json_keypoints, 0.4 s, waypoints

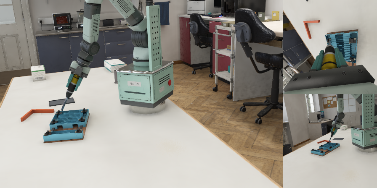R 289 251 928, 37 33 -87, -75 -44 -49, 34. Camera -783 1411 1347, 48 -83 -30, -87 -48 -6
{"arm": {"points": [244.0, 211.2, 1031.8, 308.9, 262.7, 940.8, 268.5, 238.8, 914.4]}}

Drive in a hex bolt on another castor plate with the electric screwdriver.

{"arm": {"points": [260.0, 312.3, 1066.0, 290.6, 337.0, 952.2, 273.8, 326.4, 947.2]}}
